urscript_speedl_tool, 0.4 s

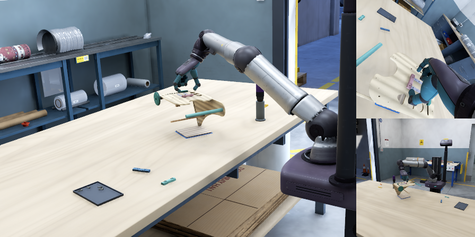R 11 430 1856, -1 100 0, -92 0 -39, 37, tips 15 11 113, 15 83 114, 7 44 74, -10 40 66, -21 39 59. Base. Camera 622, -2 28 96, 100 6 0

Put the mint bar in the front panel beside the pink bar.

speedl(in_tool([0.013, 0.006, -0.006, 0.00, 0.00, 0.01]), a=5)
rq_move(156)
set_thumb([0.000, 0.000, 0.000])
set_index([0.000, 0.000, 0.000])
set_middle([0.000, 0.000, 0.000])
set_ring([0.000, 0.000, 0.000])
set_little([0.000, 0.000, 0.000])
set_base([0.000, 0.000, 0.000])
